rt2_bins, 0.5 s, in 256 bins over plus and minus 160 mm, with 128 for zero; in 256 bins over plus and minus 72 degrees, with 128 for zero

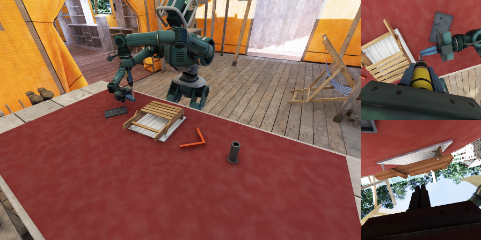R 492 -68 108, 0 99 -17, -100 0 0, 2. L 494 -53 256, -2 -3 -100, -53 -85 3, 34. Base. Camera 1087 734 598, -67 -48 -57, -57 82 -2

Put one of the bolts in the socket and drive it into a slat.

0 128 128 128 128 128 128 246 128 129 128 128 127 118 255 128 128 128
